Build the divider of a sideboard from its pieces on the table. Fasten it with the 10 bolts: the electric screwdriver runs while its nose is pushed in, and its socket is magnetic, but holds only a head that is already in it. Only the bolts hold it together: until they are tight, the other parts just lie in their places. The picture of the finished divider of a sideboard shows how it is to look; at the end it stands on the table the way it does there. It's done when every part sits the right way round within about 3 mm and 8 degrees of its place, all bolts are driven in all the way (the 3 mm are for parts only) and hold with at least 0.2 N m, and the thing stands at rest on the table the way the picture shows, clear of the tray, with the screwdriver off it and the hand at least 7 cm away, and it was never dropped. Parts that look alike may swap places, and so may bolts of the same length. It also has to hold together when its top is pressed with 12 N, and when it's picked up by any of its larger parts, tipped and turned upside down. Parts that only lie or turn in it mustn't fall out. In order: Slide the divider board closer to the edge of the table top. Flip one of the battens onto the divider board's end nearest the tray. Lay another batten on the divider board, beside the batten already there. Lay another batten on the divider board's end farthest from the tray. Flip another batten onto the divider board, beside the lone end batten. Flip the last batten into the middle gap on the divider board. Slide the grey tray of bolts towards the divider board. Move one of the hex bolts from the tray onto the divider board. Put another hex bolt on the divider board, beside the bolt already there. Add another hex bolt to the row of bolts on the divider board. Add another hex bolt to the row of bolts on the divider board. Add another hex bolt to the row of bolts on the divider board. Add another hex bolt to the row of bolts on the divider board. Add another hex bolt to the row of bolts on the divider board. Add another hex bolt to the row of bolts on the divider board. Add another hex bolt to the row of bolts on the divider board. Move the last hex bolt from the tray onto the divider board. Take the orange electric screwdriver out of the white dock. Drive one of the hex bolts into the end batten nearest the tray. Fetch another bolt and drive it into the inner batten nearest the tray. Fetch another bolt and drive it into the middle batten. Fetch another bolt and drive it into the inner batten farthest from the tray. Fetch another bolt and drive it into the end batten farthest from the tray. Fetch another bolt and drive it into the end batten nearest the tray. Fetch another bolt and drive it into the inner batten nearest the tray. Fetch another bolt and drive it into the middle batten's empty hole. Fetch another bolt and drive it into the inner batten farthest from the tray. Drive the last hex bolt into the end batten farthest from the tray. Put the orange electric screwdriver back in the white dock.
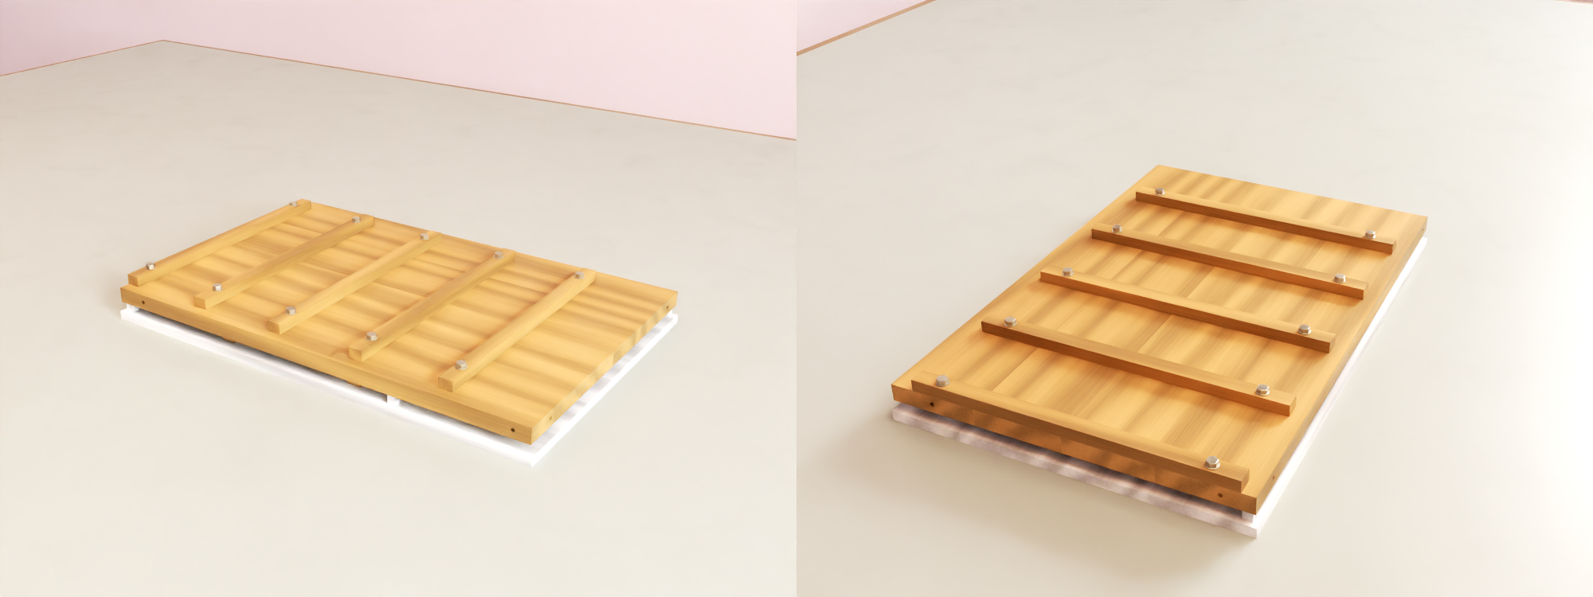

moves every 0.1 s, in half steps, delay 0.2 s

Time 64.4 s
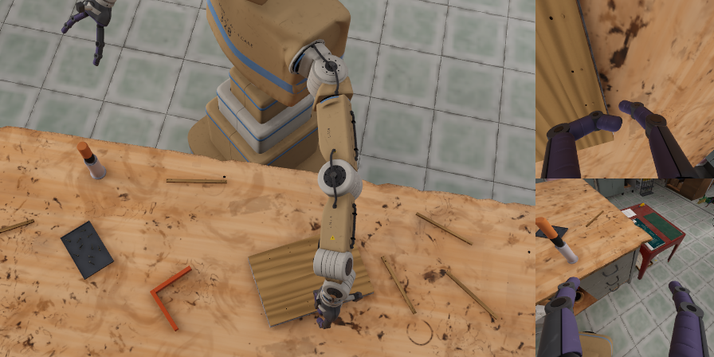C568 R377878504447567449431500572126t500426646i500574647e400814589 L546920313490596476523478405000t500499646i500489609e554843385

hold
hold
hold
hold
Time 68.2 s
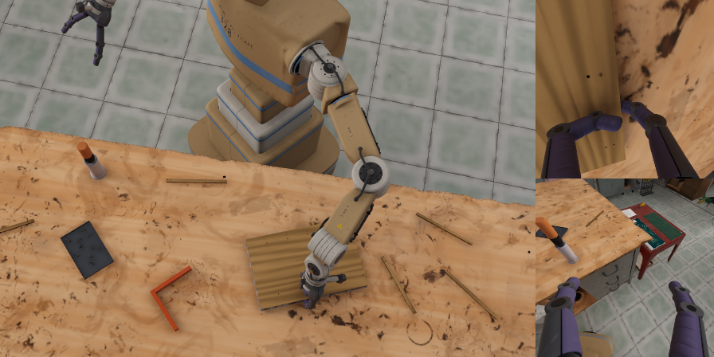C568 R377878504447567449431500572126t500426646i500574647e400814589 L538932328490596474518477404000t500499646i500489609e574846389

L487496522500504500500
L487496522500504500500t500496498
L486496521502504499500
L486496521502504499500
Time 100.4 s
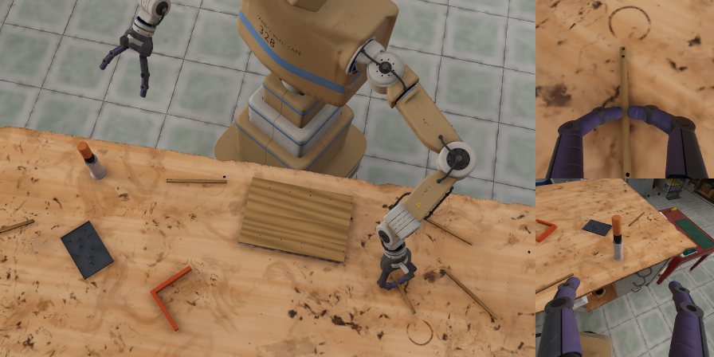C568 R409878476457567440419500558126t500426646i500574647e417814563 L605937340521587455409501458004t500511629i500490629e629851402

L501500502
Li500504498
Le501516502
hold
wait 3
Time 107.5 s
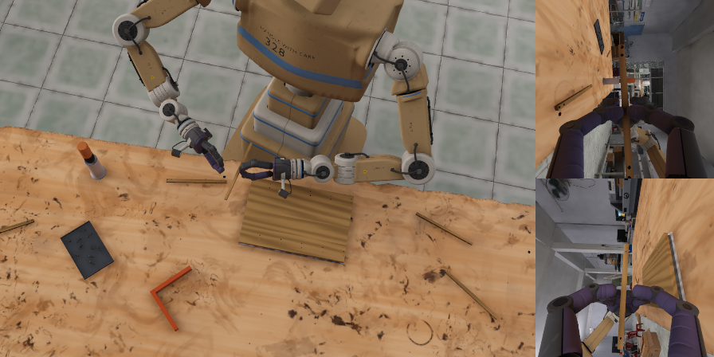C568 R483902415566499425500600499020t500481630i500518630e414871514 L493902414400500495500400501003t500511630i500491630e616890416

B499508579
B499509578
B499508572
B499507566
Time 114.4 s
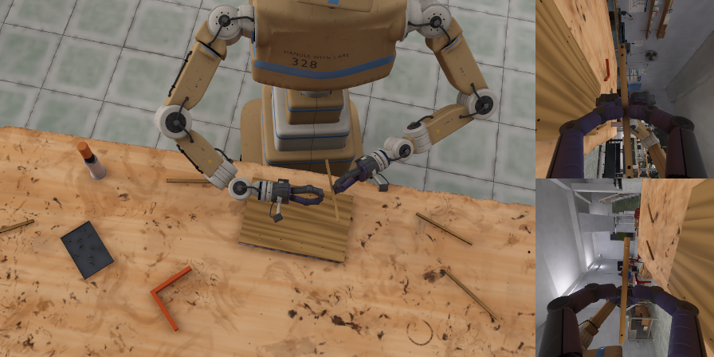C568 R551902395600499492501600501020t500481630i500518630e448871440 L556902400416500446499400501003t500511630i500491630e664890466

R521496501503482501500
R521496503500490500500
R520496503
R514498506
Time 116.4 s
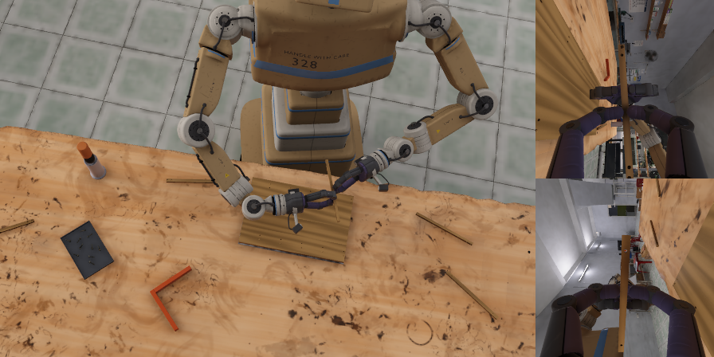C568 R560902395599499512501600502010t500486629i500513629e462873435 L556902400416500446499400501003t500511630i500491630e664890466

Ri500498500 Li500505497
Rt500502500i500498500
Rt500502500
Ri500497499
Rt500503499
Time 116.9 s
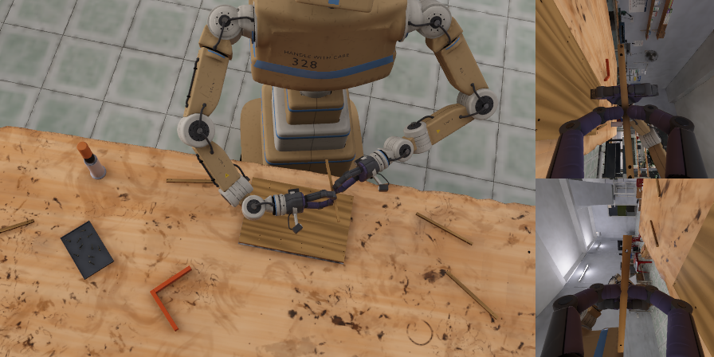C568 R560902395599499512501600502007t500487629i500511629e462873435 L556902400416500446499400501003t500511630i500491630e664890466

hold
Ri500497499
hold
hold
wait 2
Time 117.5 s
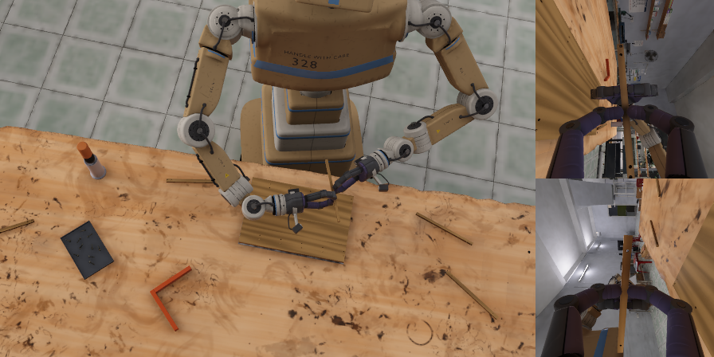C568 R560902395599499512501600502006t500488629i500511629e462873435 L556902400416500446499400501003t500511630i500491630e664890466

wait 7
Lt500497498i500504498
Lt500499500i500501500
Lt500501500i500499500
Lt500504500i500496500
Lt500506500i500494500
Lt500508500i500492501
Li500493501
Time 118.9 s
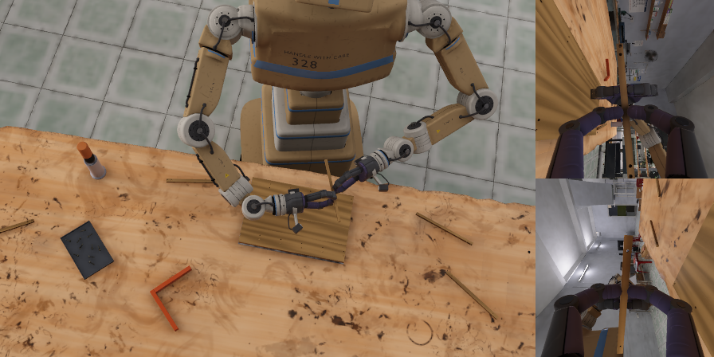C568 R560902395599499512501600502006t500488629i500511629e462873435 L556902400416500446499400501005t500512630i500490630e664890466

Lt500503500
hold
hold
hold
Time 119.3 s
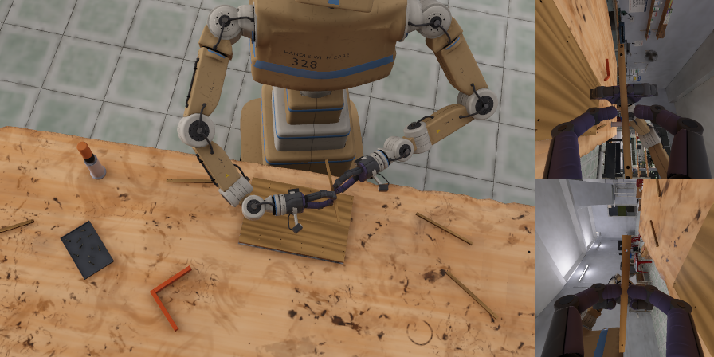C568 R560902395599499512501600502006t500488629i500511629e462873435 L556902400416500446499400501021t500520630i500482631e664890466

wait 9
Ri500496498
hold
hold
hold
hold
hold
L504496504
L512496510
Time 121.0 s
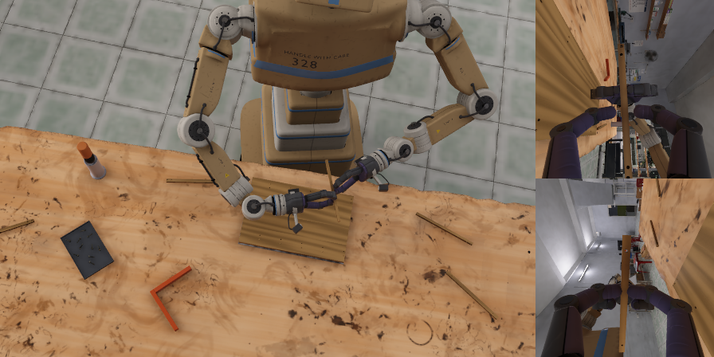C568 R560902395599499512501600502006t500488629i500511629e462873435 L556902400416500446499400501022t500520630i500481631e664890466

L522498518
L532498524499500498500
R497498504499500503500 L541496524499500494500
R494500501499500507500 L548492520498500487500
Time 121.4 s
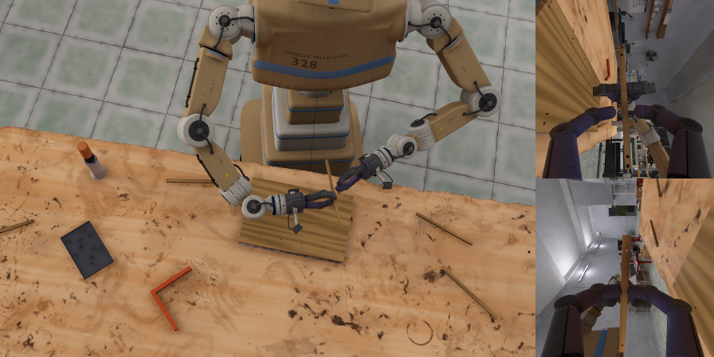C568 R560902395599499512501600502006t500488629i500511629e462873435 L559902403416501446499400501022t500520630i500481631e667889468

R485502501500500513500 L551484512496498479500
R476506501502502521500 L554478504495496473500
R468510498501504529500 L554476500494496467500
R465514497499504534500 L550476497494498465500
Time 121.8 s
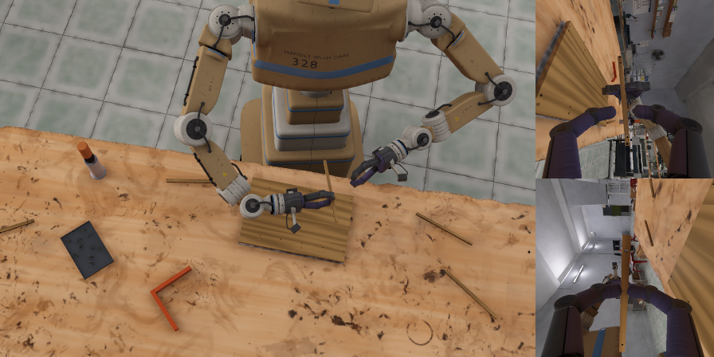C568 R558903394599506512494600502006t500488629i500511629e460870434 L570900406417510445487401502022t500520630i500481631e676883473

R463514498499504534500 L550474497495498464500
R462514497500504536500 L553472498494496462500t500499500i500501500
R462516497500504536500 L551474499494496462500
R463514498500504536500 L550474497495496464500
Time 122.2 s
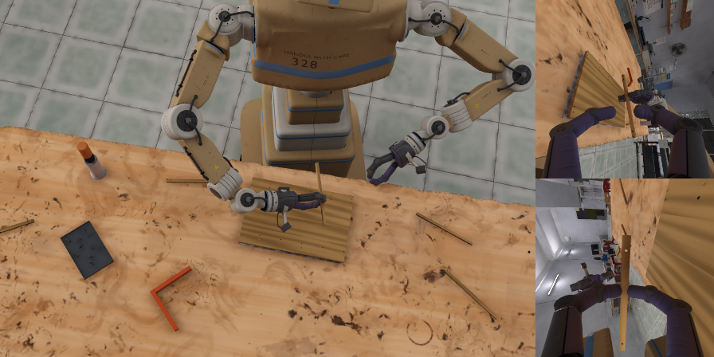C568 R550907394595530508470595503006t500488629i500511629e454858433 L582896405424528442462408506022t500520630i500481631e684869475

R462512497500504536500 L549474495495496464500
R464512496501504538500 L549476495496496462500
R465512497501504538500e513456495 L549476495496496462500
R466512499500504536500 L549476495494496462500
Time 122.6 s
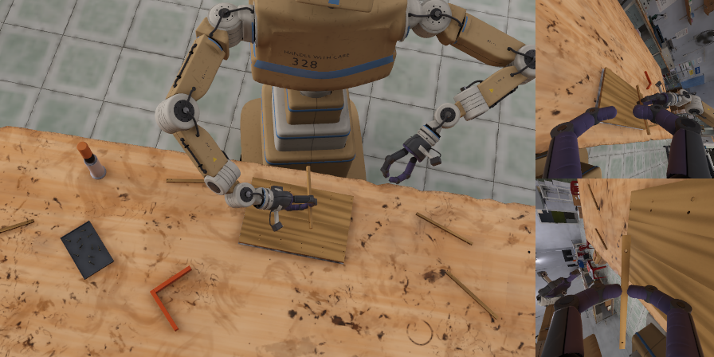C568 R542912392584553505446584505006t500488629i500510629e453845432 L594892404436544438438422508020t500519630i500482631e688858477

R468512498500504536500e518468495 L546476497494496462500
R465512497500506536500 L547478499496496462500e493458481
R464514496500504536500e528478493 L548480498497496463500
R467514492498504537500 L548478498495496464500
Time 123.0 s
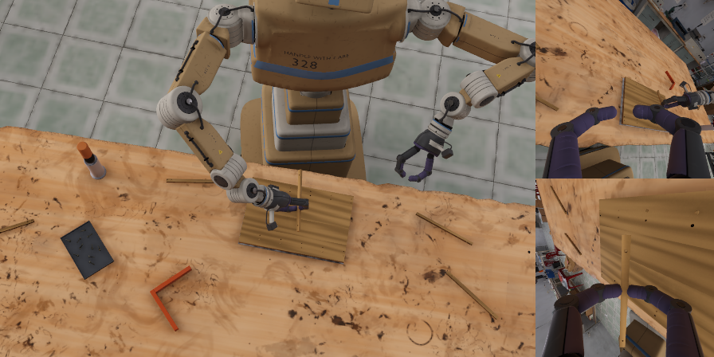C568 R534916391567574503426567508006t500488629i500510629e455837432 L606888402452557433418443509020t500519630i500482631e689850476

R466516495501504538500e542488490 L550482497496494462500e488466477
R465508493500504536500 L547476496496496462500
R465514497500504536500 L546476497496496462500
R465516497500506536500e551494490 L544476498494496462500e482456478
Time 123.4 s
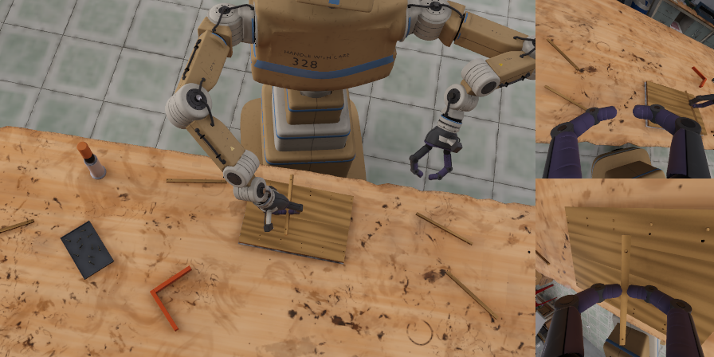C568 R526920389546589501411545511006t500488629i500510629e461832431 L618884401472565430406467508020t500519630i500482631e687842473

R463516498500506536500 L544476498495496464500
R464520500500504536500e554512491 L538482499496496470500e485458488
R470518499499504534500 L524488499499496480500
R476514501501504529500 L513492500500498487500
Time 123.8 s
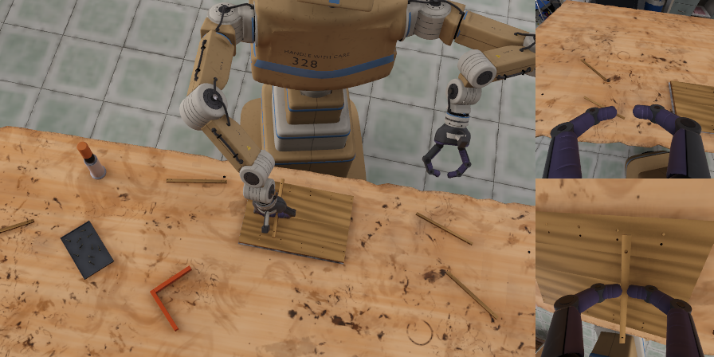C568 R518924388521598500403521515006t500488629i500510629e471829429 L629879400491567426400493506020t500519630i500482631e685834470

R482508500499502521500e538514496
R487504502499502512500 Le496494497
R493500504501500506500 L496496502
R496498502499500503500
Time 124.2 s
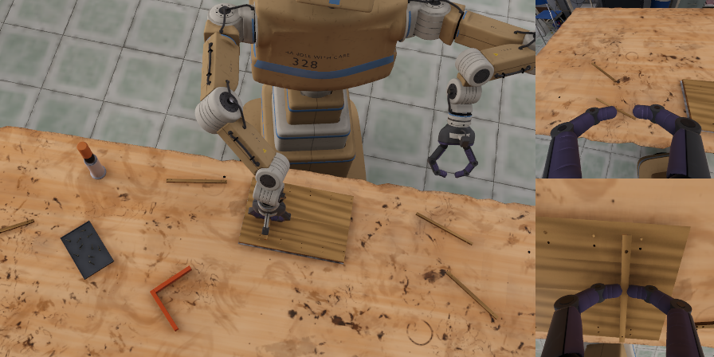C568 R513928388503600500401503517005t500488629i500510629e480831428 L633879400497567426400501505020t500519630i500482631e683830469

R497500504
hold
hold
hold
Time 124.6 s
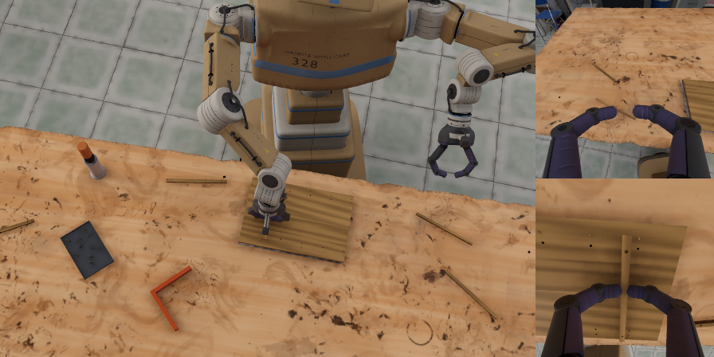C568 R512928388501600500401501517005t500488629i500510629e481832428 L632878399497567426400501505020t500519630i500482631e683829469

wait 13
R497498504
R493500504502500499500
R488500504504502500500
R484502504506502499500
R485504505505500497500
R485506505504502498500
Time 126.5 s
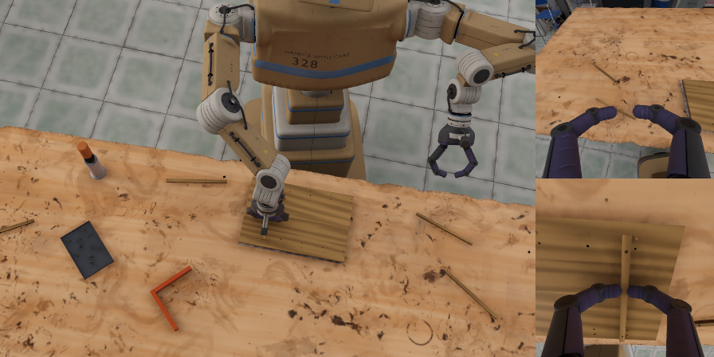C568 R511928388501600502402501518005t500488629i500510629e481832427 L632878399497567426400501505020t500519630i500482631e683829469

R490506503
R495506503502500499500
R497504504
R497502504
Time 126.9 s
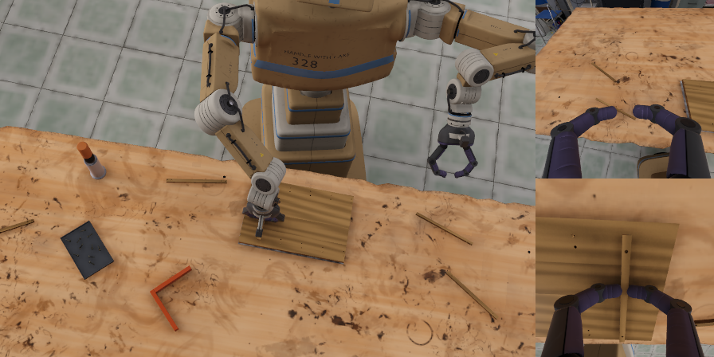C568 R509930388502600505402501519005t500488629i500510629e479833427 L632878399497567426400501505020t500519630i500482631e683829469

hold
hold
hold
hold
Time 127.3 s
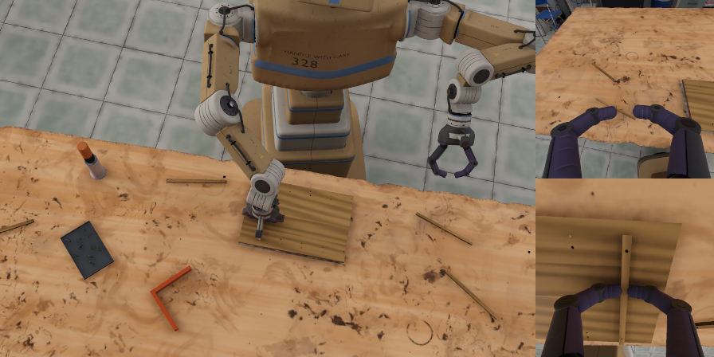C568 R508931389503600505402502519005t500488629i500510629e479834427 L632878399497567426400501505020t500519630i500482631e683829469

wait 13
R499498503
R501496502
hold
R499496503
R499496503
hold
hold
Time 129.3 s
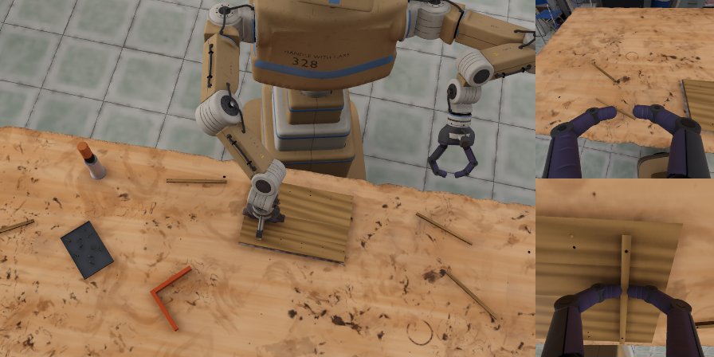C568 R509930388503600505402502519005t500488629i500510629e480834427 L632878399497567426400501505020t500519630i500482631e683829469

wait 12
R497498504500502500500
R496498504
R496498504500502500500
hold
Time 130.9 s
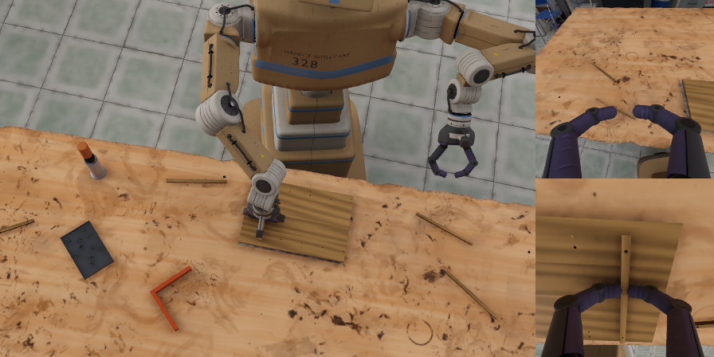C568 R509930388503600505402502519005t500488629i500510629e480834427 L632878399497567426400501505020t500519630i500482631e683829469

hold
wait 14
Ri500497499
Rt500501500i500499500
Rt500499500i500501500
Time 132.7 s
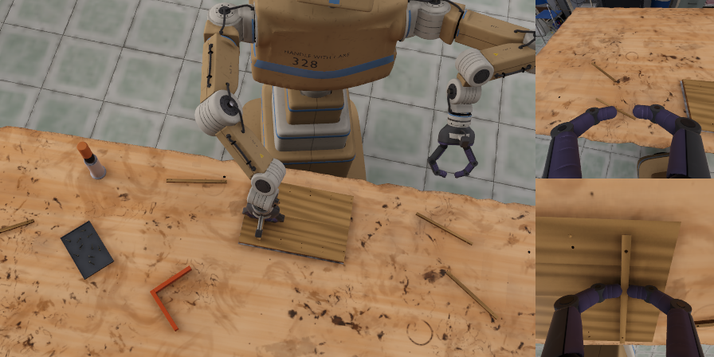C568 R509930389503600505402501520005t500488629i500510629e479834427 L632878399497567426400501505020t500519630i500482631e683829469

Rt500498500i500502500
hold
hold
Rt500497500i500503500
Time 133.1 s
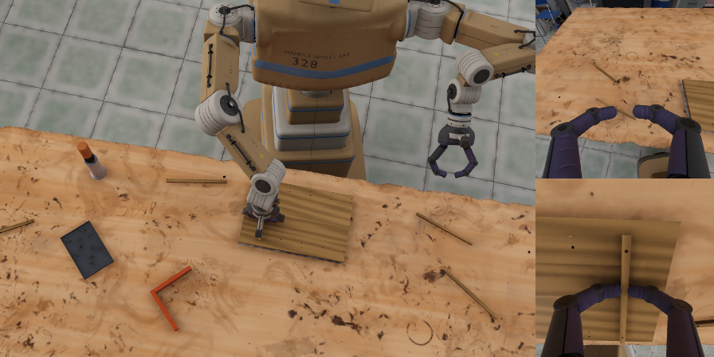C568 R509930389503600505402501520008t500487630i500512630e479834427 L632878399497567426400501505020t500519630i500482631e683829469

Ri500503500
Ri500503500
Ri500502501
hold
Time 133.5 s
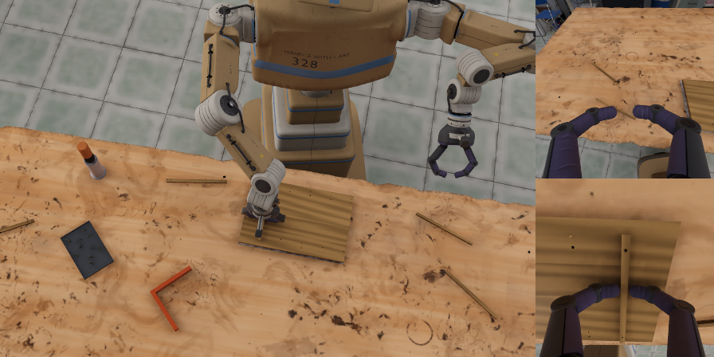C568 R509930389503600505402501520013t500484630i500514630e479834427 L632878399497567426400501505020t500519630i500482631e683829469

hold
Rt500499500
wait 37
L498502501498496501500
R498496501 L498508501499494503500
L502518499501488506500e491494491
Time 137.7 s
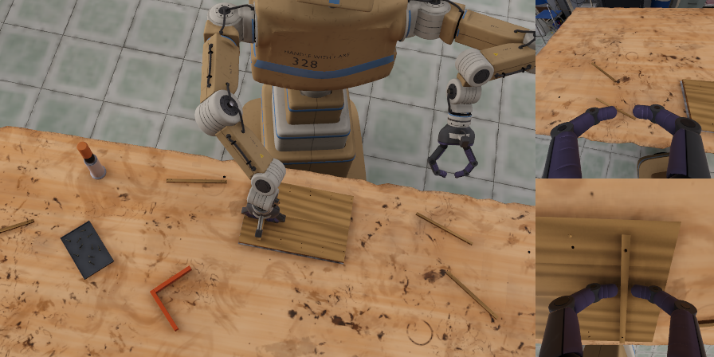C568 R509930389503600505402501520016t500483630i500516631e479834427 L633878399497567426400501504020t500519630i500482631e683829469

R496494502 L507528496503480510500
R497490504 L511536495502474513500e487494482
R499490503 L512544494504470516500e483494479
R500490504 L516544492504466516500e482496478
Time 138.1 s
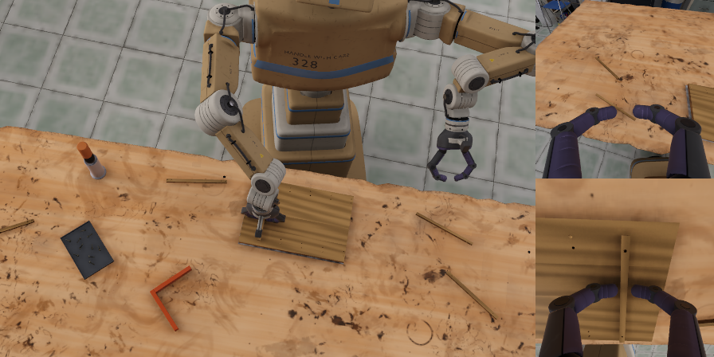C568 R508930388503600505402501520016t500483630i500516631e480834427 L634884398502568427400495493020t500519630i500482631e682829468

R498490505 L517546489504466516500e480498474
R497490504 L515542490501468515500e483498475
R497490504 L515544495501468515500
R499490503 L516550496504468516500
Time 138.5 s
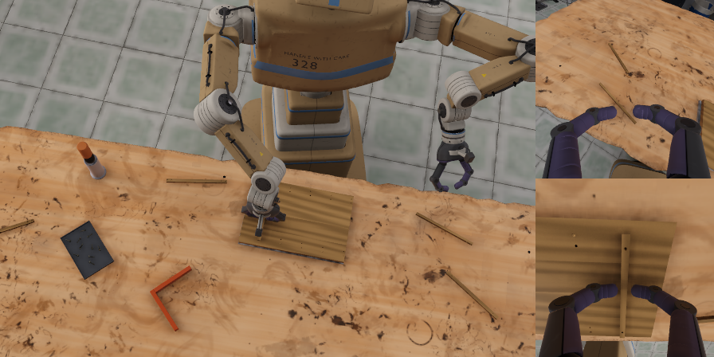C568 R509928389503600505402501520017t500483630i500516631e479833428 L638895396511571430407483469020t500519630i500482631e678827463

R499486503 L518552495504468516500
R499482503 L518548495502468517500
R499480503 L515546495502470517500
R497480504 L517546494504468516500
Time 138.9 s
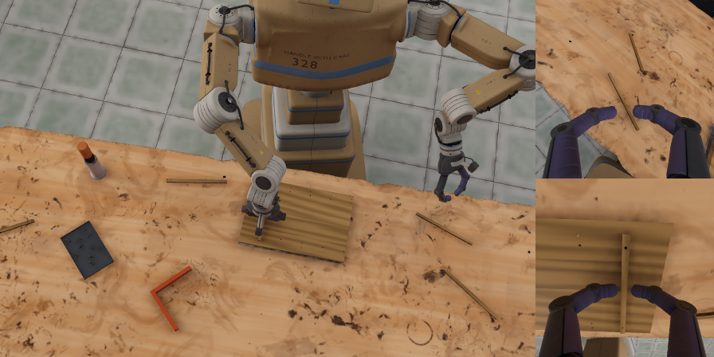C568 R509926389503600505402502520017t500483630i500516631e479831428 L643906394518574435420473447020t500519630i500482631e675831458

R496480502 L517544494503468514500e487518482
R498480501e504498500 L512540494503472514500
R499482503 L511536495502474513500e489520488
R497490504 L507528496501482511500
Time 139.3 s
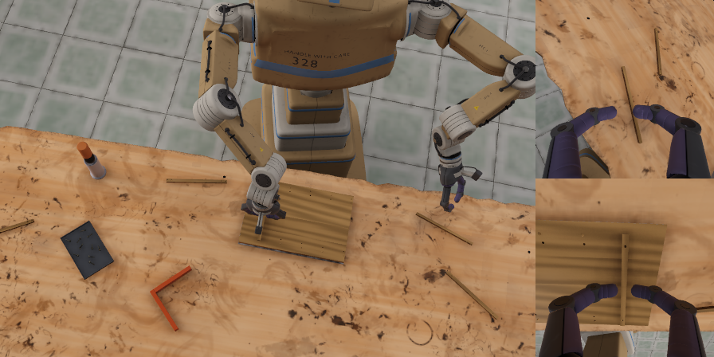C568 R509921388503600505402502520017t500483630i500516631e479828428 L647917392524578442438466429020t500519630i500482631e673836455

R499488503 L502510495499490507500
L501508502501494502500
R499496503 L498498501500498500500
hold
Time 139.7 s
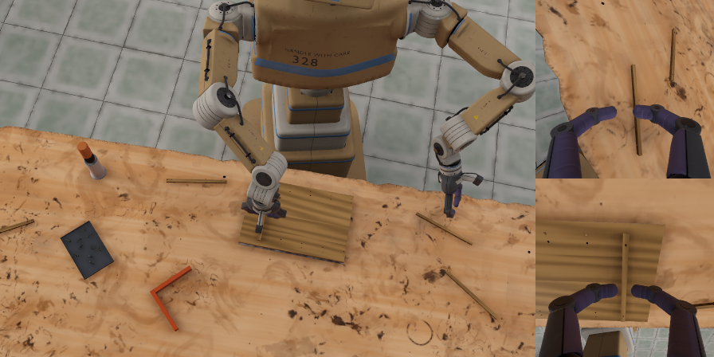C568 R509920389503600505402501520017t500483630i500516631e479827428 L649923391525580446450463422020t500519630i500482631e672839453

hold
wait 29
L498496501503500501500
L499498498505500502500
L499500494511502504500
